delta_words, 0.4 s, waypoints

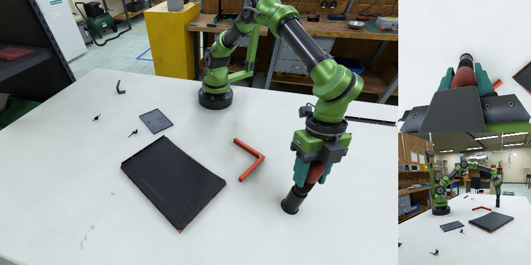R 248 392 252, 4 97 -24, -99 0 -14, 41. Camera 542, -2 69 73, 100 2 0

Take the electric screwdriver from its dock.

R up 13 close 10
